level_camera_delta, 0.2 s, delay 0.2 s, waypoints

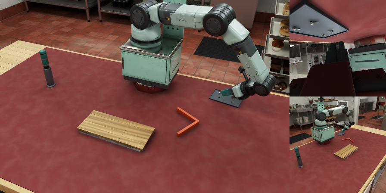R 384 750 1070, -47 61 64, -81 0 -59, 6. Camera 811, 0 59 81, 100 1 0

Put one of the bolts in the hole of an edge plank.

R434470433483490486494
